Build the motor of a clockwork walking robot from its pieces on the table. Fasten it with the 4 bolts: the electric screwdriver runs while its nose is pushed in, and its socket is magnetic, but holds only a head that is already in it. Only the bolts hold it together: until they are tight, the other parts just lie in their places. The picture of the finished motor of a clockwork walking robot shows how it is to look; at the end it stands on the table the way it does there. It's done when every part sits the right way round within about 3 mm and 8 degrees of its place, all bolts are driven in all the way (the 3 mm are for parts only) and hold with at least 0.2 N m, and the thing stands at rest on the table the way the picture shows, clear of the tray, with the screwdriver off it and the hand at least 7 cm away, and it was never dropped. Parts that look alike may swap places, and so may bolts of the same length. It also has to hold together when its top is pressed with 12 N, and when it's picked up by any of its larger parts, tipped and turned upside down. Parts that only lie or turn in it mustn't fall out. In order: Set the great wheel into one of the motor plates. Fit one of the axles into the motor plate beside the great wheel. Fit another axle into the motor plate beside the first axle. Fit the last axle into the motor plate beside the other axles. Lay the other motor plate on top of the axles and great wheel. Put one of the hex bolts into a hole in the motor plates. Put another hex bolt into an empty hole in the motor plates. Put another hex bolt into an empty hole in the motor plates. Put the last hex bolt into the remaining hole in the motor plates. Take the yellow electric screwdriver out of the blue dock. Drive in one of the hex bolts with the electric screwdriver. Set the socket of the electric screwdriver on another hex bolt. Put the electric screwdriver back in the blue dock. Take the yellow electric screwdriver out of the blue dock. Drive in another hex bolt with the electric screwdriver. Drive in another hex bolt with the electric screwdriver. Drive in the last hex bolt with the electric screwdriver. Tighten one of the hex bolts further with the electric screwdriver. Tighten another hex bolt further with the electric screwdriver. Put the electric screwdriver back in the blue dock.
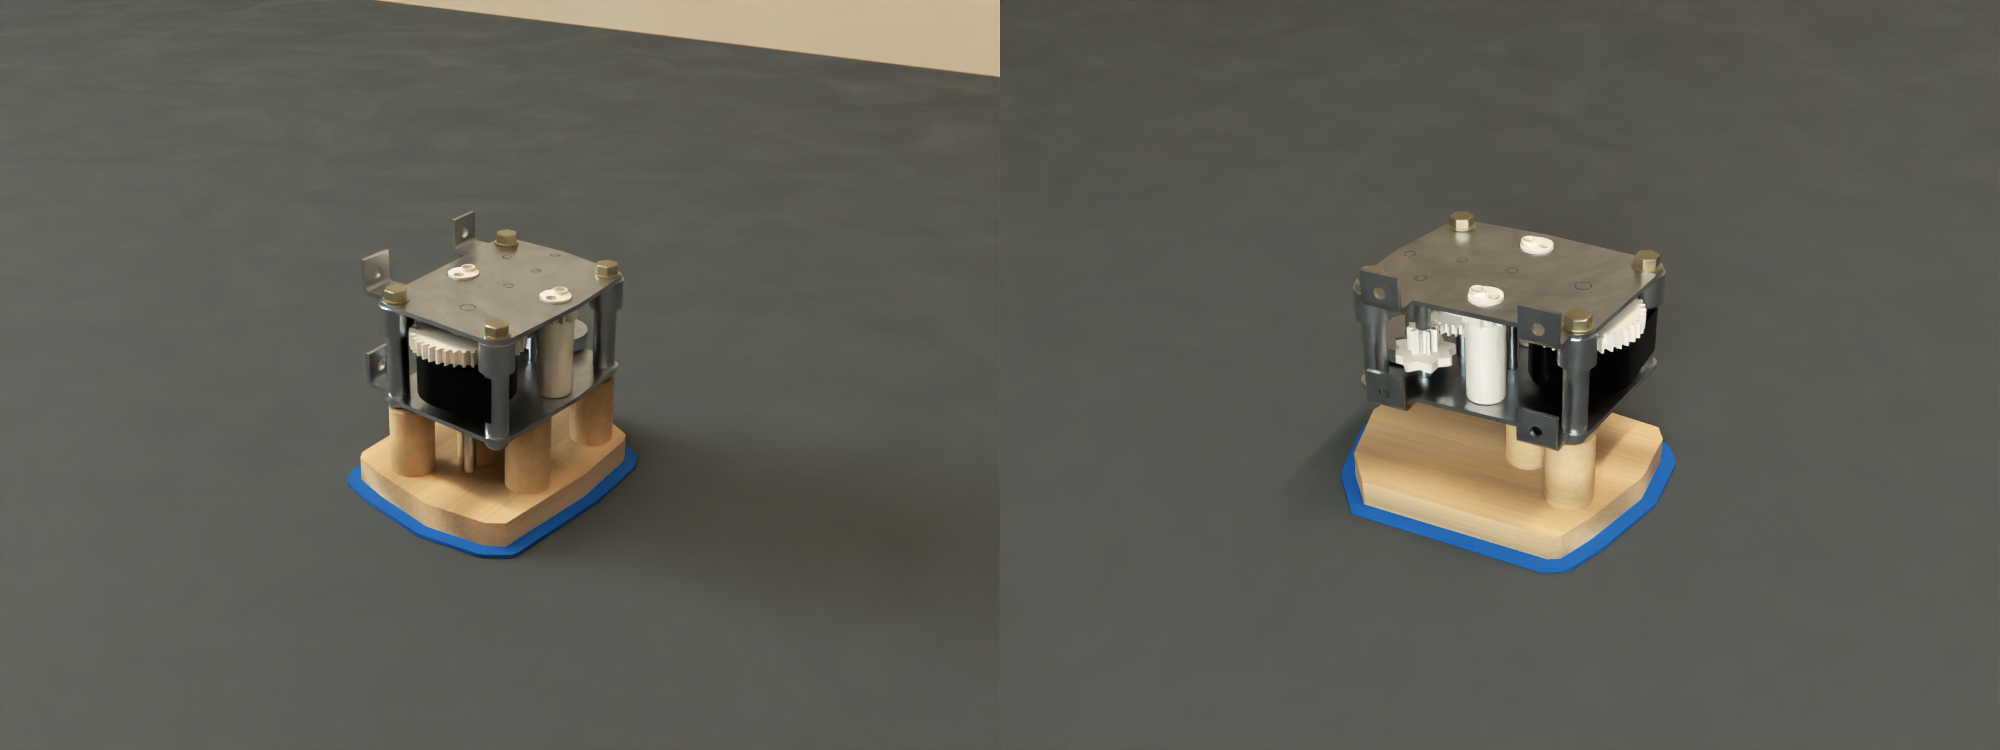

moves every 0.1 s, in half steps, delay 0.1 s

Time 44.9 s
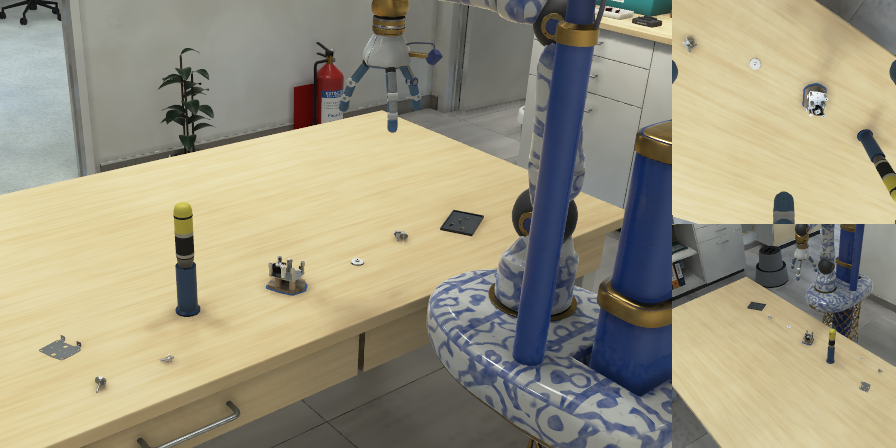C525 R529624637500600500420500440142t500418647i571541647m429541647e595571592

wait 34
Rt500501500i499500500m501500500
R500508502t500503501i496498502m504498502
R499518506t500510503i487493504m513493504
R495540511t500518505i476486506m524486506
R492564519t500525504i467481504m533481504
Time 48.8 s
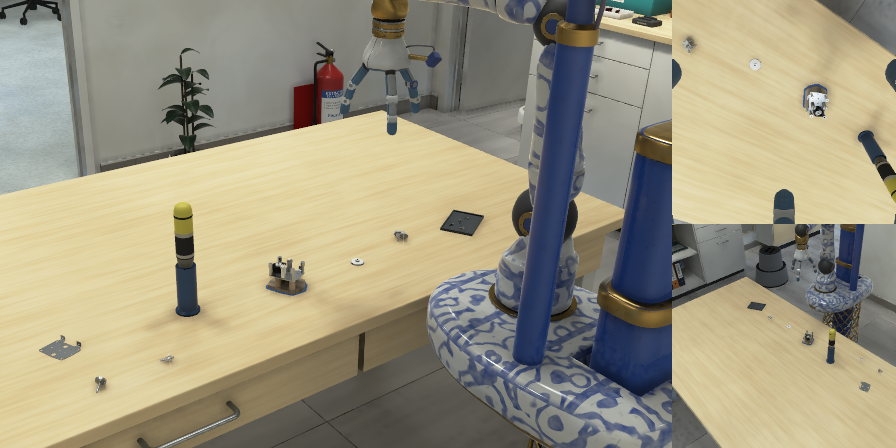C525 R529626638501600500420500440139t500422648i567539648m433539648e595571592

R490582525t500521502i473484501m527484501
R490592526t500518499i477486497m523486497
R490598528t500509497i490494496m510494496
R490600528t500520493i479488486m521488486
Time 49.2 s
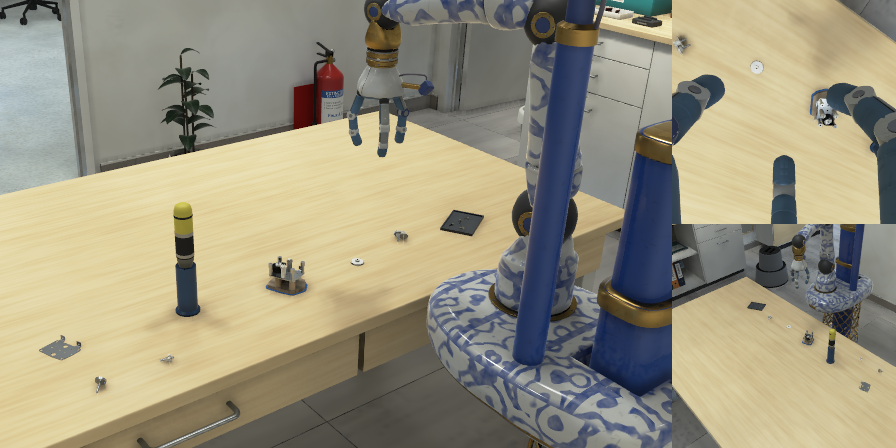C525 R527643643501600499420500440069t500449652i533519652m467519652e592571595

R490600528t500521492i485492489m515492489
R487602530t500528489i480488486m520488486
R487602530t500493499i515509499m485509499
R490600528t500495496i509505494m491505494
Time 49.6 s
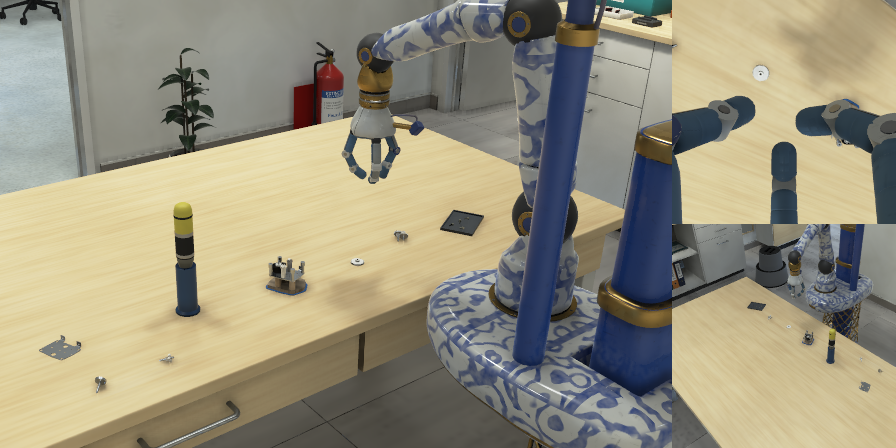C525 R524665649501600499420500440022t500474643i513508639m487508639e583573603

R490600528t500498492
R489600530t500506492i496498494m504498494
R489594530t500495498i494497498m506497498
R490584526t500498497
